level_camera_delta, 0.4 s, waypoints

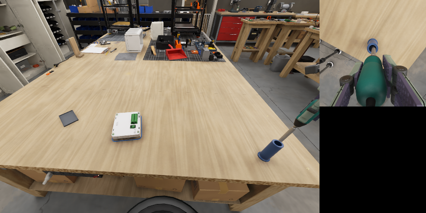R 477 293 291, 0 100 0, 89 0 45, 33. Base. Camera 565, 0 66 75, 100 0 0

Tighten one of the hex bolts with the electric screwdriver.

R474498510500500501467
